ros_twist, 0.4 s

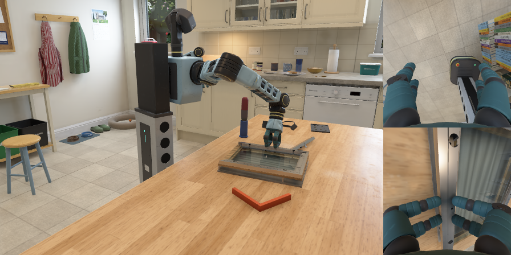R 126 -576 35, -39 -17 -91, -81 -40 42, 14, tips 19 -15 108, 19 15 108, -19 15 108, -19 -15 108. L 423 270 199, 0 0 -100, 0 -100 0, 112, tips 19 66 131, 19 -66 131, -19 -66 131, -19 66 131. Base. Camera -861 -1302 485, 59 76 -28, 79 -61 -1

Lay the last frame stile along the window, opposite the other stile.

right_twist: {linear: {x: -0.007, y: -0.003, z: -0.004}, angular: {x: 0.00, y: 0.00, z: 0.00}}
right_gripper: {position: 0.001}
right_thumb: {thumb_x: 0.000, thumb_y: 0.000, thumb_z: 0.000}
right_index: {index_x: 0.000, index_y: 0.000, index_z: 0.000}
right_middle: {middle_x: 0.000, middle_y: 0.000, middle_z: 0.000}
right_ring: {ring_x: 0.000, ring_y: 0.000, ring_z: 0.000}
left_twist: {linear: {x: 0.000, y: 0.001, z: 0.000}, angular: {x: 0.00, y: 0.00, z: 0.00}}
left_gripper: {position: 0.112}
left_thumb: {thumb_x: 0.000, thumb_y: 0.000, thumb_z: 0.000}
left_index: {index_x: 0.000, index_y: 0.000, index_z: 0.000}
left_middle: {middle_x: 0.000, middle_y: 0.000, middle_z: 0.000}
left_ring: {ring_x: 0.000, ring_y: 0.000, ring_z: 0.000}
cmd_vel: {linear: {x: 0.000, y: 0.000}, angular: {z: 0.000}}
